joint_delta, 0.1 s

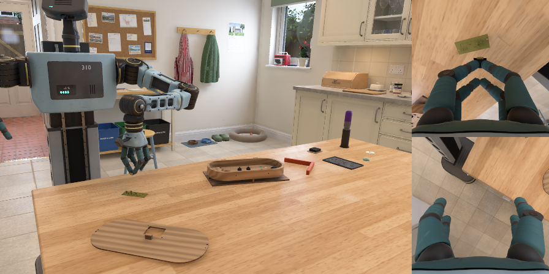R joints 80 74 -69 107 111 -100 6, 404 -291 1000, -17 30 -94, 87 50 0, 112, tips 19 -66 131, 19 66 131, -19 66 131, -19 -66 131. L joints 66 40 -79 109 71 -93 101, 420 122 843, -1 2 -100, -84 -55 0, 3, tips 19 9 131, 19 -10 131, -19 -7 131, -19 6 131. Torso joints 667. Base. Camera 1447 -216 1228, -83 50 -25, 51 86 2

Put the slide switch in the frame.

R500500500500499500501500t500500500i500500500m500500500r500500500 L500581513503520514479498t500497499i500505498m500501499r500498499 B500500500
